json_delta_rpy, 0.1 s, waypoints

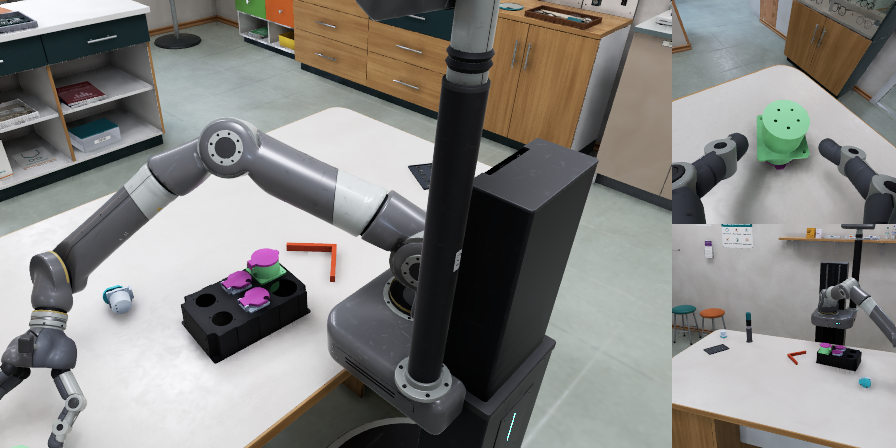R 381 633 89, -57 60 -56, 67 73 11, 75, tips 0 -50 176, 30 124 157, 0 48 178, -30 124 157. Base. Camera -377 686 915, 57 -59 -57, -71 -70 1

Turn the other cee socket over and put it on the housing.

{"arm": {"position": {"x": -15.2, "y": 16.2, "z": -12.5}, "thumb": {"thumb_x": 0.0, "thumb_y": -0.4, "thumb_z": 0.0}, "index": {"index_x": 0.0, "index_y": -0.6, "index_z": 0.7}, "middle": {"middle_x": 0.0, "middle_y": 0.3, "middle_z": 0.0}, "ring": {"ring_x": 0.0, "ring_y": -0.3, "ring_z": 0.3}}, "base": {"forward": 0.1, "left": 0.0, "turn_left": 0.0}}
